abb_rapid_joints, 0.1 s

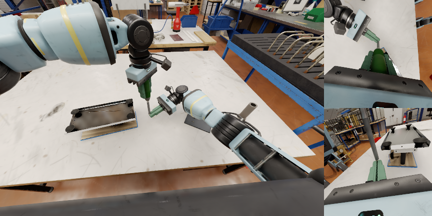R joints 86 5 -54 35 124 -94 79, 538 22 91, -49 85 -19, 87 50 0, 2. L joints 134 14 -100 81 107 -87 121, 537 34 242, 0 0 -100, -82 57 0, 31. Torso joints 396. Base. Camera 196 -6 536, 65 -5 -76, -8 -100 0
T_ROB_R: MoveAbsJ [85.5,4.6,-54.2,35.0,124.0,-94.2,79.3], vmax, fine, tool0;
T_ROB_R: g_MoveTo 1.7;
T_ROB_L: MoveAbsJ [134.1,13.6,-99.6,80.9,106.7,-87.4,120.7], vmax, fine, tool0;
T_ROB_L: g_MoveTo 30.6;
Set_torso [395.9];
Set_base [0.0,0.0,0.0];

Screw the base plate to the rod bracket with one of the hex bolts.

T_ROB_R: MoveAbsJ [85.5,4.7,-54.2,35.0,124.0,-94.2,79.3], vmax, fine, tool0;
T_ROB_R: g_MoveTo 0.0;
T_ROB_L: MoveAbsJ [133.9,13.7,-99.6,81.2,106.5,-87.2,121.0], vmax, fine, tool0;
T_ROB_L: g_MoveTo 1.0;
Set_base [-0.1,-0.1,0.0];
